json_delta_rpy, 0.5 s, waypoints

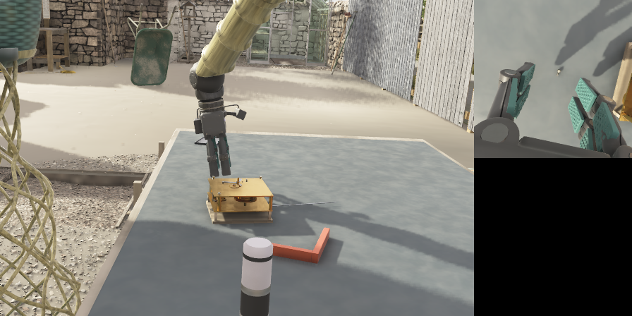R 505 -357 58, 13 -12 -98, -71 -71 -1, 61. Camera -397 -1291 428, 69 67 -26, 70 -71 5

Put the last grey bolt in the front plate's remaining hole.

{"arm": {"position": {"x": 0.1, "y": -2.5, "z": -0.6}, "rotation": {"roll": 5.5, "pitch": 5.9, "yaw": 0.3}, "grip": 0.45}}
